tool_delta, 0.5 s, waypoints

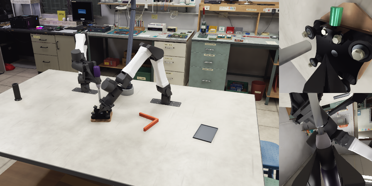R -244 565 1405, 79 11 -60, 60 1 80, 31. L -237 734 1351, -64 76 -15, 77 61 -18, 0. Camera 777, 0 41 91, 100 1 0

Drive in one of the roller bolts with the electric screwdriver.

R502462484514503514490 L500500501500500500500
